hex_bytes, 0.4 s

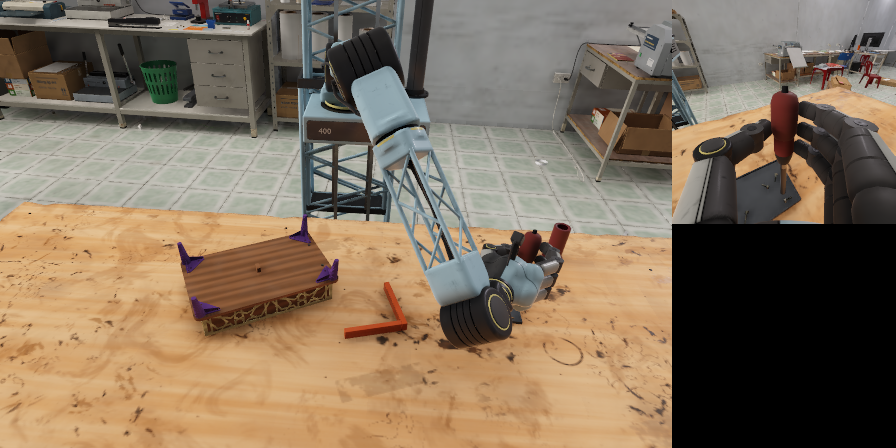R 388 550 707, 60 17 78, 79 2 -61, 29, tips 0 -27 175, 30 25 177, 0 26 177, -30 24 178. Camera 702, 1 56 83, 100 -2 0

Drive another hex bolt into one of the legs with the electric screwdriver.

8166B287DB1265F593E8B800800800800800800800800800800800800
